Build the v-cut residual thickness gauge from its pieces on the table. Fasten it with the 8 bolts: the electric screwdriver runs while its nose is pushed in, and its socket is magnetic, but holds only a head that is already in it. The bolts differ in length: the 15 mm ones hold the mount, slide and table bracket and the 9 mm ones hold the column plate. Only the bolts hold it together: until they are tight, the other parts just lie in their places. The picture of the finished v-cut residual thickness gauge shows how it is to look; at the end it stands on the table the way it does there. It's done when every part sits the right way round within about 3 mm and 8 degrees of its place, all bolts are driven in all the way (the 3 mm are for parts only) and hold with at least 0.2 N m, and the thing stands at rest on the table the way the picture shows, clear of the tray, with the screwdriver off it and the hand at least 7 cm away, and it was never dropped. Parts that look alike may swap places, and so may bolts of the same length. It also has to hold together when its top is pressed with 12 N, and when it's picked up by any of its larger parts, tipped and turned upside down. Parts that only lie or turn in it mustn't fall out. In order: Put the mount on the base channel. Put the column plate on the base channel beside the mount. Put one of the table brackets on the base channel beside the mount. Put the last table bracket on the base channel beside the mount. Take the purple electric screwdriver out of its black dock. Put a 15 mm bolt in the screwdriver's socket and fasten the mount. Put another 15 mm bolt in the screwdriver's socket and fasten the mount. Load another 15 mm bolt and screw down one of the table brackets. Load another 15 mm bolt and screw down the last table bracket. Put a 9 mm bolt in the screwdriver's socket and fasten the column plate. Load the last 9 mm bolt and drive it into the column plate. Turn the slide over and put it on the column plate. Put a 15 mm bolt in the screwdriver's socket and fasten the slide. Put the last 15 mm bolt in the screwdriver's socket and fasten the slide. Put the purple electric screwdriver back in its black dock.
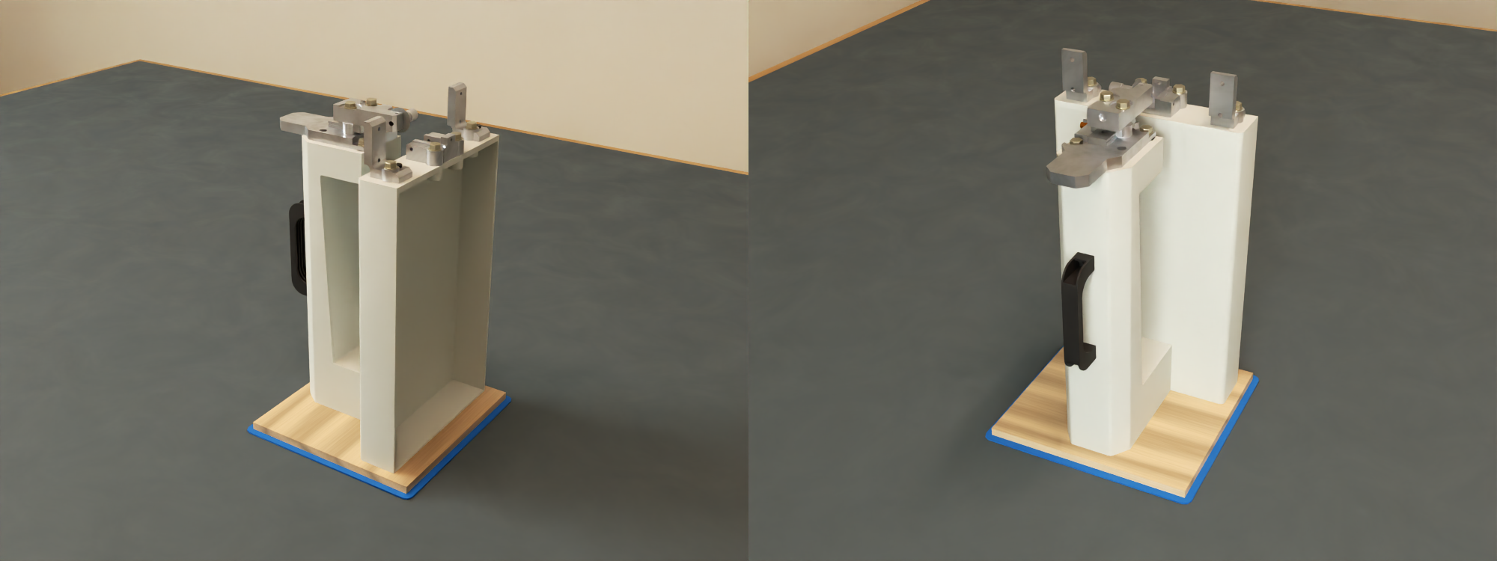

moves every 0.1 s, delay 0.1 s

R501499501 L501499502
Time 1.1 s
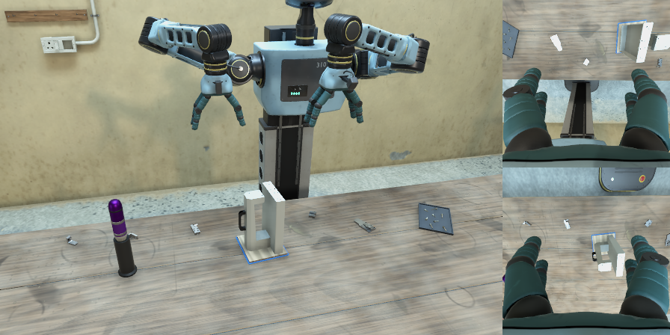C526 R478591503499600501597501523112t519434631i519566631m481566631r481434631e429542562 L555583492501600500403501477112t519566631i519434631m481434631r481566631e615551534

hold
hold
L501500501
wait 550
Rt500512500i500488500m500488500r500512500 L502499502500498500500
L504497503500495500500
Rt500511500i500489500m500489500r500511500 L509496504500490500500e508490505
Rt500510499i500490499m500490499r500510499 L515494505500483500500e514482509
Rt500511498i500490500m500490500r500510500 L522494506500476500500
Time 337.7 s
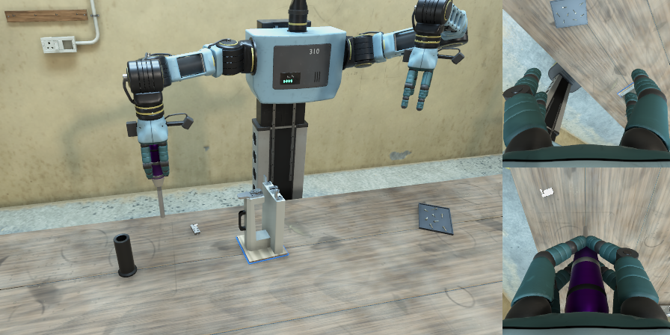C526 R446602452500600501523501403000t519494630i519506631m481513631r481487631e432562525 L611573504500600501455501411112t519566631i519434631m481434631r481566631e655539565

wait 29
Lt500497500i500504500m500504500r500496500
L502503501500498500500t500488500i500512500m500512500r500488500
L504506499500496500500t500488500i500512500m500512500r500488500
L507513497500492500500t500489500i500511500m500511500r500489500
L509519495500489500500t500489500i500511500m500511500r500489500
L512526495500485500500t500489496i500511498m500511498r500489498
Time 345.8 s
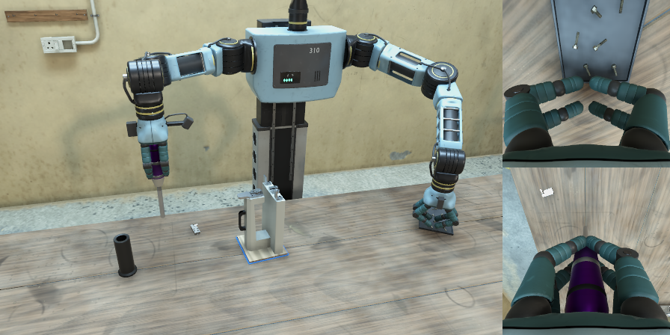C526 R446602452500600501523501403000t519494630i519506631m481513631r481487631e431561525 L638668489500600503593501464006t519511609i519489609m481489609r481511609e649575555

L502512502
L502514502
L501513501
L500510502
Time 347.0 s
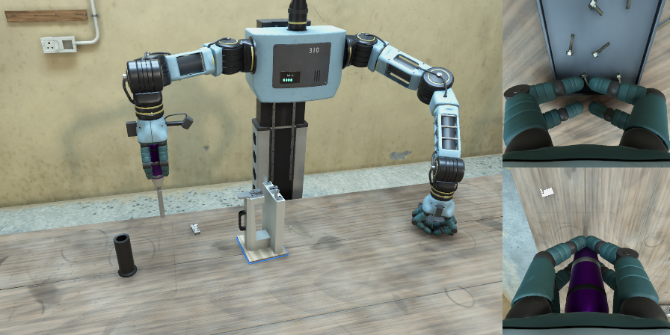C526 R446602452500600501523501403000t519494630i519506631m481513631r481487631e431561525 L639675490500600503593501463004t519510608i519490608m481489609r481511609e647579553

Lt500496501i500504501m500505500r500495500
Lm500502500r500498500
Lt500499499i500503498m500504497r500496497
hold
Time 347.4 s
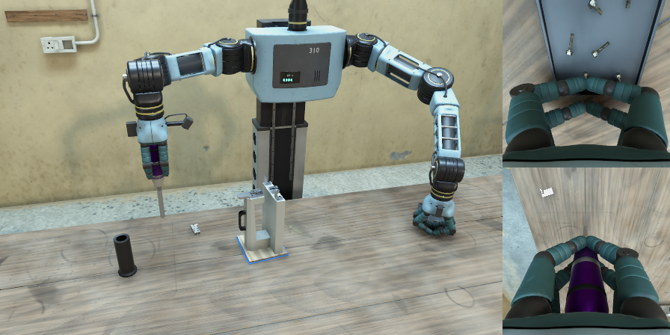C526 R446602452500600501523501403000t519494630i519506631m481513631r481487631e431561525 L639675489500600503593501463000t519506608i519494608m481493610r481507610e647579553

Lt500498500m500505497r500495497
hold
Li500502500
Lt500499500
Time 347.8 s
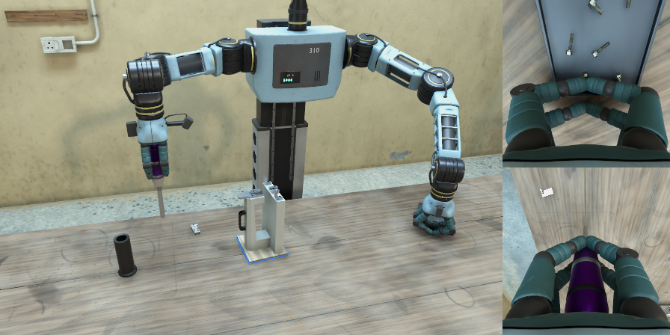C526 R446602452500600501523501403000t519494630i519506631m481513631r481487631e431561525 L639675489500600503593501463000t519505608i519495607m481494609r481506609e647579553

L500498502m500504497r500496497
L500493502
L500489502
L501487501t500498499i500503499m500505497r500495497
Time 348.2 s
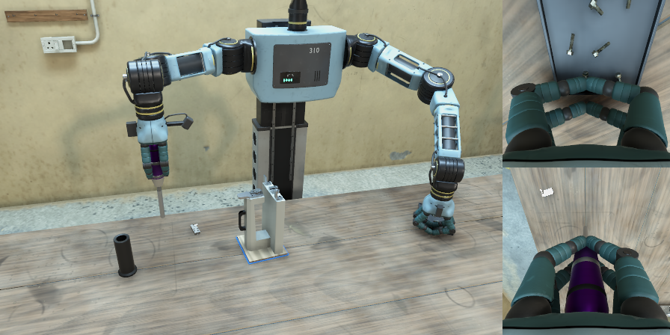C526 R446602452500600501523501403000t519494630i519506631m481513631r481487631e431561525 L638674490500600503593501463000t519505608i519495608m481494609r481506609e647578553

L501490501i500504498m500505496r500495496
Lt500497498m500506496r500494496
Li500505496m500507495r500493495
Lt500496497i500506496
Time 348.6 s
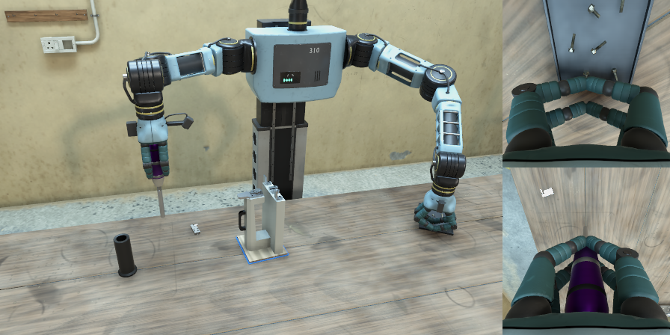C526 R446602452500600501523501403000t519494630i519506631m481513631r481487631e431561525 L639671489499600503593501463000t519505608i519495608m481494609r481506609e649577554

Lm500508495r500492495
Li500507495m500508494r500492494
Lt500495496m500509493r500491493
Li500508494
Lt500494495m500510492r500490492
Li500509493
Li500509492m500511491r500489491
Lt500493495i500510492
Lt500493494m500512490r500488490
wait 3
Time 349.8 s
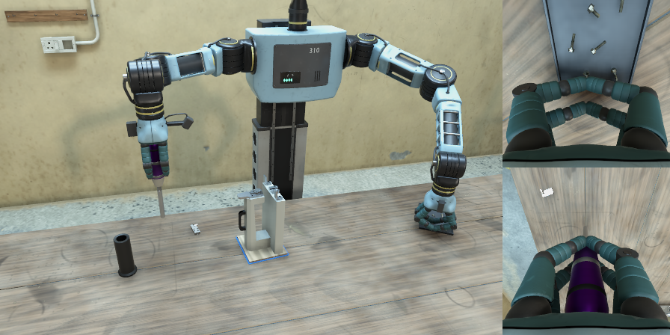C526 R446602452500600501523501403000t519494630i519506631m481513631r481487631e431561525 L639671489499600503593502463000t519505608i519495608m481495609r481505609e648577554

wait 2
Lt500494495m500511491r500489491
Lt500496497i500506495m500508494r500492494
Lt500498499i500503498m500505497r500495497
Li500502499m500504498r500496498
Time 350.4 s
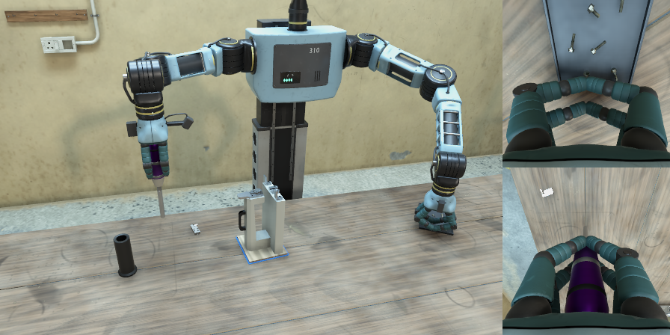C526 R446602452500600501523501403000t519494630i519506631m481513631r481487631e431561525 L639671489499600503593502463000t519505608i519496608m481495609r481505609e648577554

Lm500504497r500496497
hold
L500499502500501500500i500502498
R502497502500500499500 L500498501500502500500
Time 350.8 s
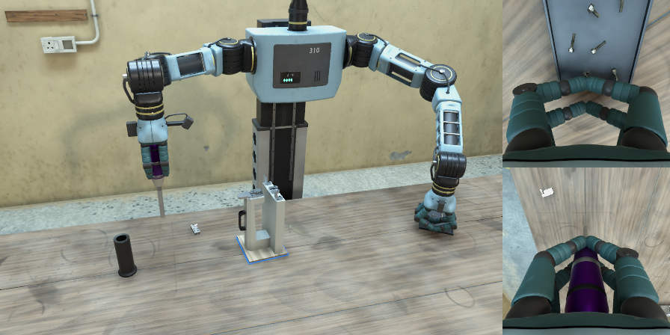C526 R446602452500600501523501403000t519494630i519506631m481513631r481487631e431561525 L639671489499600503593502463000t519505608i519495608m481494610r481506610e648577554

R505495503501500497500 L499497501500504500500
R511493504501500492500 L499493501500507500500
R518491504502500488500 L498490501500511500500
R525490506503500483500 L498486501500516501500
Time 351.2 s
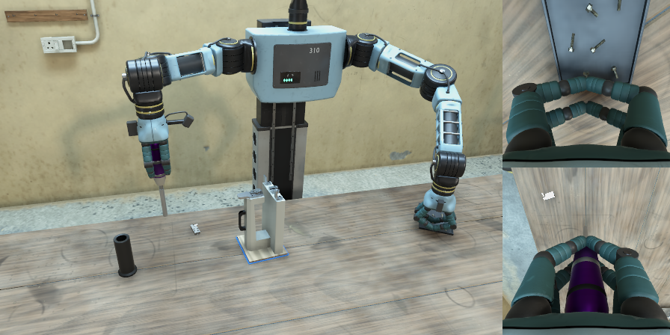C526 R449601452506600502523501403000t519494630i519506631m481513631r481487631e431561525 L638670489500600503591502458000t519504608i519495608m481494609r481506609e649576555

R531490507504500480500 L496483501500520501500
R534492507505500477500 L495482501500522501500
R536494507505500477500 L494481501500523501500
R537496507505500476500 L493482500500523501500
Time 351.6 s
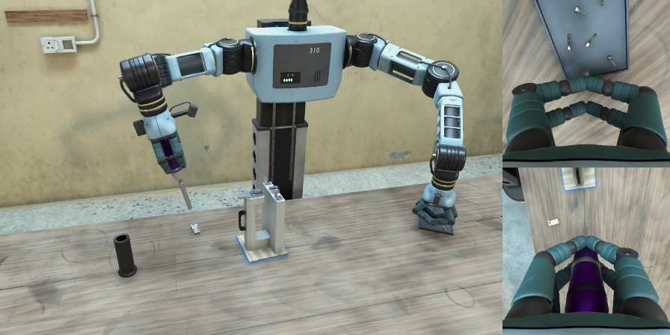C526 R460598454529596507523500403000t519494630i519506631m481513631r481487631e432562525 L637664489500600503579502438000t519504608i519495608m481494609r481506609e651573556

R538498508505500477500 L492482500500523501500
R538499508505501476500 L491483499500523501500
R538500508505501476500 L490483499500522500500
R537501507505500476500 L489484499500522500500e499491496
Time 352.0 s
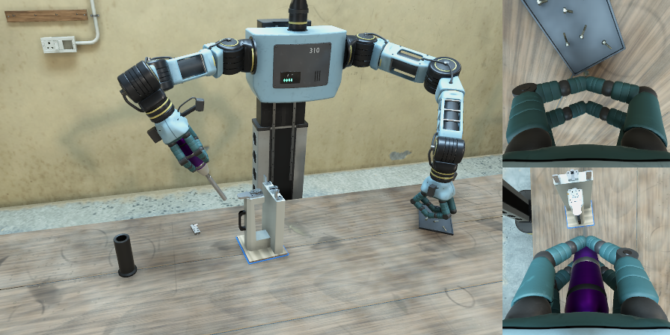C526 R472597456550586511523500403000t519494630i519506631m481513631r481487631e432565525 L634659489500600503561503421000t519504608i519495608m481494609r481506609e651571556

R538502507505500476500e503514499 L489483499500522500500m500505497
R538503506505500476500 L489483499500523501500
R537504507505500476500 L489483499500523501500
R537505508505500477500 L489484499500523501500
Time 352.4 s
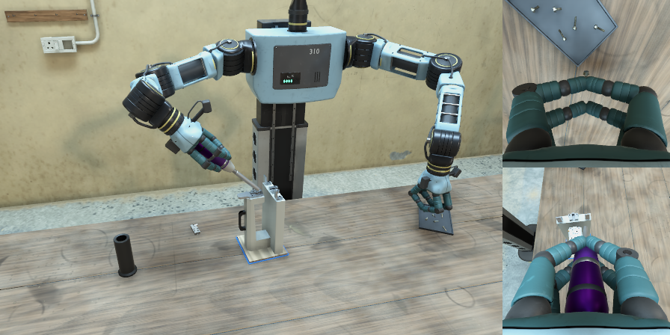C526 R487598458574565517522500403000t519494630i519506631m481513631r481487631e433571525 L629652488500600503535502406000t519504608i519495608m481494609r481506609e651567555

R537506508505501477500 L488485499500523501500
R538506507505501477500 L487485499500523501500
R538507507505500476500 L487485498500523501500
R537508507504500476500 L487485498500522500500
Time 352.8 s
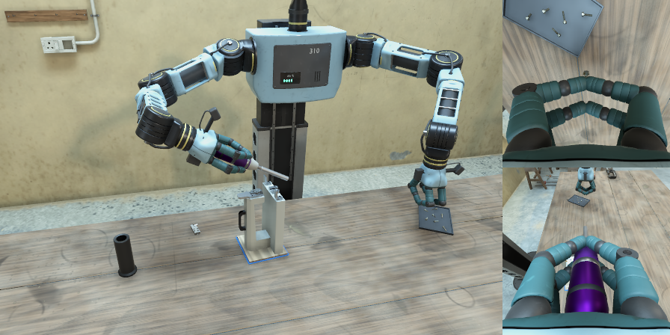C526 R500600460589541520522500402000t519494630i519506631m481513631r481487631e435578525 L625647487500600503508503400000t519504608i519495608m481494609r481506609e651565554

R537510507504500476500 L486484498501522500500
R535512507504501478500e517533499 L486484498500522500500
R533515507504501479500 L486485498500523501500
R529514508504500483500e522534501 L487486498500523501500
